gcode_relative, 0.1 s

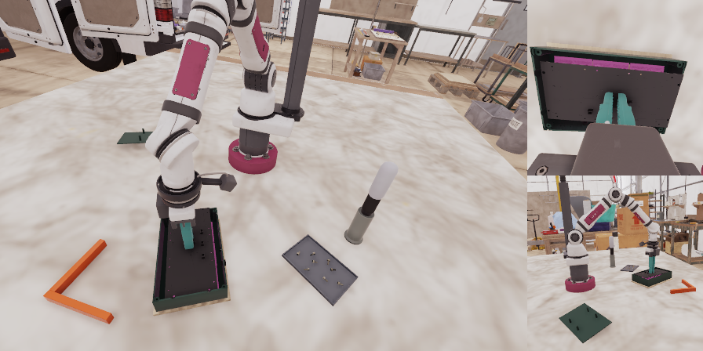R 418 -28 823, -5 -3 -100, -89 -46 6, 7. Camera 697 155 1258, -78 -12 -62, -23 97 10

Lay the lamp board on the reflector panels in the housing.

G91 G1 X-0.5 Y0.3 Z-3.1 A0.2 B-0.3 C0.0 S0.0
